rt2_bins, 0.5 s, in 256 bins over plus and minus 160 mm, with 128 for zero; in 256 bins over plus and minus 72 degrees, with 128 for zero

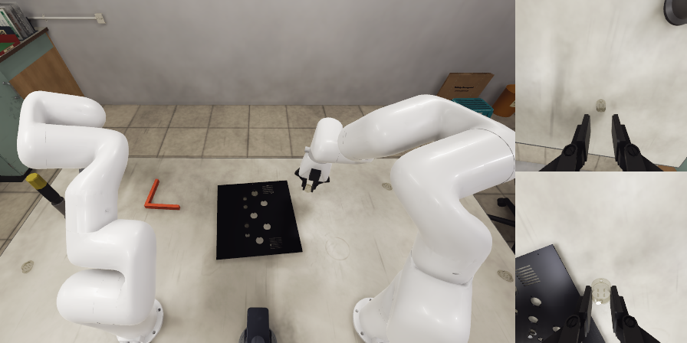R 494 -190 78, -2 7 -100, -24 -97 -7, 24. L 577 629 68, 0 0 -100, -22 98 0, 29. Camera -82 0 806, 66 0 -75, 0 -100 0

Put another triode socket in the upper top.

0 106 213 131 132 126 148 218 128 128 128 128 128 128 173
